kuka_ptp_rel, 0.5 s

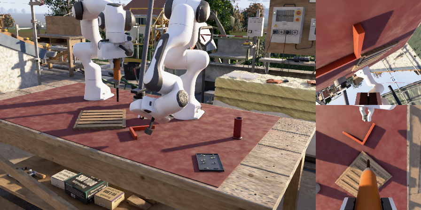R joints 39 22 19 89 -7 69 -22, 450 189 1097, 0 2 -100, 99 -17 0, 34. L joints -32 22 14 134 48 71 -9, 471 355 868, -16 -86 -49, 77 -42 48, 2. Camera 1625 1195 1341, -80 -52 -28, -55 84 1

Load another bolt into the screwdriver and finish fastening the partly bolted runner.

R: GRIP(24.8)
L: PTP_REL {A1 3.71, A2 2.75, A3 4.12, A4 2.57, A5 12.49, A6 6.06, A7 20.44}
L: GRIP(0.1)
